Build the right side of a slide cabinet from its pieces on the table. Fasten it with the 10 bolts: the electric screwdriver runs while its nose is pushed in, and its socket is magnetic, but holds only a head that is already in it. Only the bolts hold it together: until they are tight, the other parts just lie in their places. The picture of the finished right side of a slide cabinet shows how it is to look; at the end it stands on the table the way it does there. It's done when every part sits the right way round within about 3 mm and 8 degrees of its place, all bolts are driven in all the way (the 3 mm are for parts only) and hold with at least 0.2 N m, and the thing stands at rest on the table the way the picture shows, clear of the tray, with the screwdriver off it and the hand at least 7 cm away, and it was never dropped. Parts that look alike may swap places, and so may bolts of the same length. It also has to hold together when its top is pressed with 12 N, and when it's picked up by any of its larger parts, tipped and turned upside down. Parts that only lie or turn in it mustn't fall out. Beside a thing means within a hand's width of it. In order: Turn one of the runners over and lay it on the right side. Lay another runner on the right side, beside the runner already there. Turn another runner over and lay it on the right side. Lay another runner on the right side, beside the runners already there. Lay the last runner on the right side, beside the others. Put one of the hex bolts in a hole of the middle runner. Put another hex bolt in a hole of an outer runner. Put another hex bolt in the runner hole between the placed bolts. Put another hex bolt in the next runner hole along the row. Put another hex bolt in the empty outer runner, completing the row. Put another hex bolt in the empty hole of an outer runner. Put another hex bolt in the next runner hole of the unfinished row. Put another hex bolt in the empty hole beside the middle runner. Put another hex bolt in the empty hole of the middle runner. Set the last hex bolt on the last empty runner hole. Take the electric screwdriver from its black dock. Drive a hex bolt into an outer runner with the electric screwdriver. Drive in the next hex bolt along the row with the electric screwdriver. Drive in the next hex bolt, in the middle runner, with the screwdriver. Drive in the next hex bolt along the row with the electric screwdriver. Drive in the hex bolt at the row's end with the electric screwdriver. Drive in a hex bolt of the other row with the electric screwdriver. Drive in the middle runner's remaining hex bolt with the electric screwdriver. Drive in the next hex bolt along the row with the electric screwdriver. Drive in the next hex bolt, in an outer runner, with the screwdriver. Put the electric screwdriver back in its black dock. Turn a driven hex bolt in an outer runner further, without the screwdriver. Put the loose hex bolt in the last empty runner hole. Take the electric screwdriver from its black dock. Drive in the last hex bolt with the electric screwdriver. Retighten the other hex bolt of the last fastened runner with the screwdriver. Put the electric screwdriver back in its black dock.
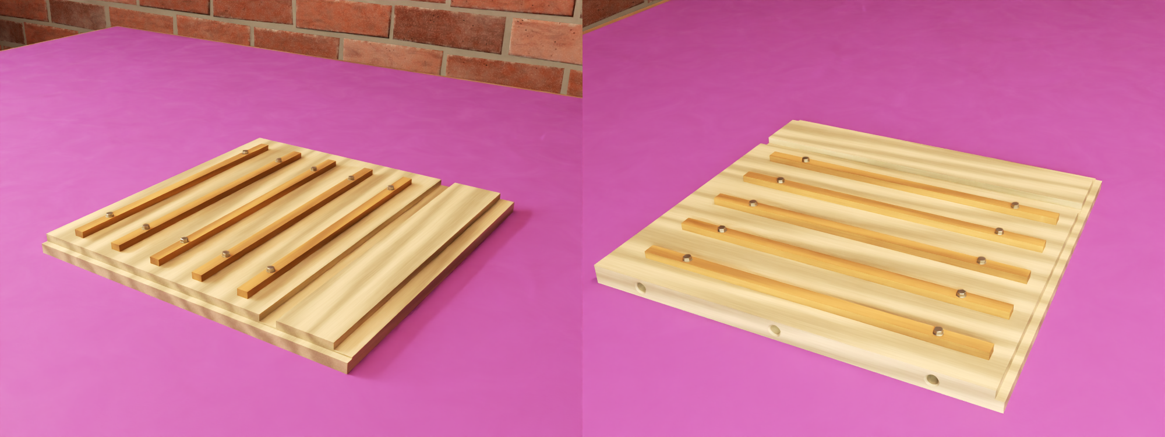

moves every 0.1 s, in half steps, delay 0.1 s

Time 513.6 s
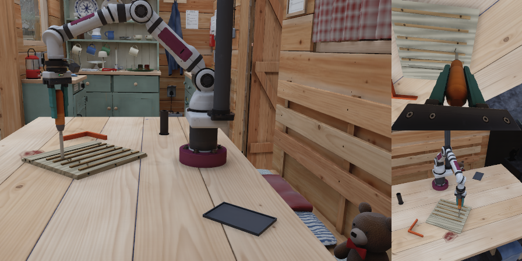C512 R390554541502600499444501417030

R500492500
R500490500
R500492500
R502494499
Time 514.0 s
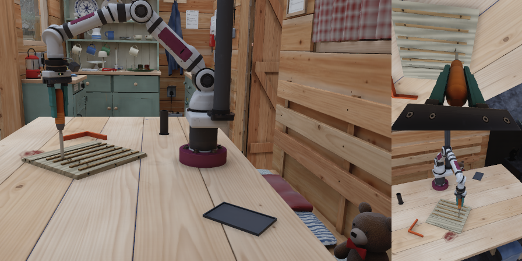C512 R390553541502600500444501417030

R502492499
R504488498
R505486496
R513484490
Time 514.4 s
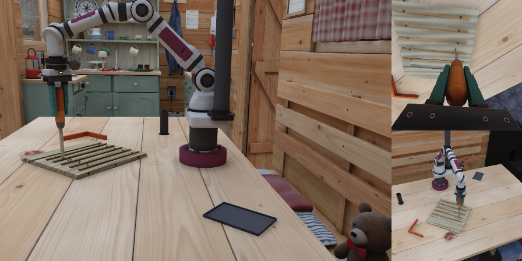C512 R390552541502600500444501417030

R521486484
R527490481
R527494481
R520496486
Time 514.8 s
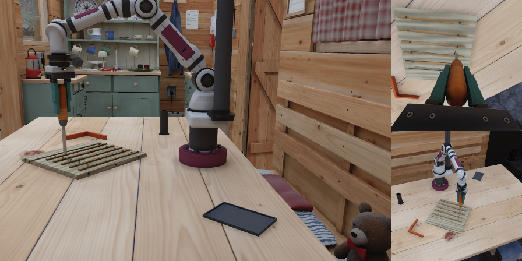C512 R395549538501600500444501417030

R514498492
R506500495
hold
hold
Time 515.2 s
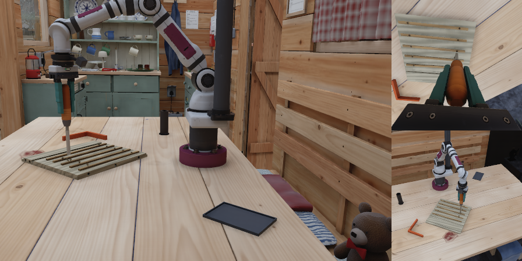C512 R397549536502600500444501417030

hold
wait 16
R502502499
R505504498
R506506495
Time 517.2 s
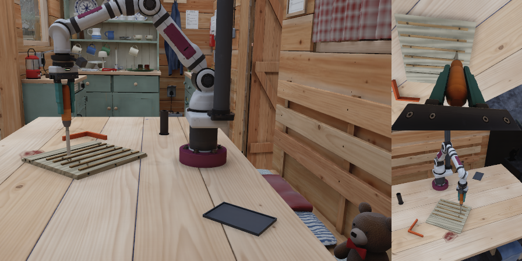C512 R398550536502600500444501417030

R506508495
R505508498
R502506499
hold
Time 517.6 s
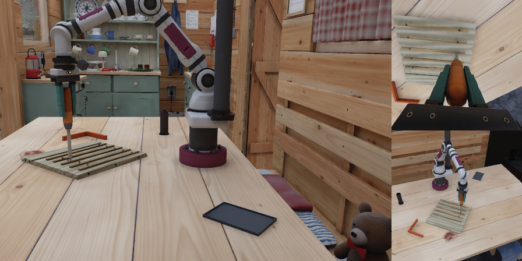C512 R399551535502600500444501417030

R500502500
R500504500
hold
R500504500
